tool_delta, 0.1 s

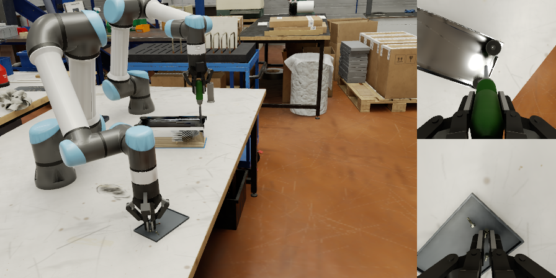R -204 674 997, 0 100 0, -99 0 -11, 6. L -61 448 1656, 1 100 0, 96 -1 28, 30. Camera 703, -2 38 92, 100 4 0

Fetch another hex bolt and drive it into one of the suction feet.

R500500500500500500515 L500500506500500500470
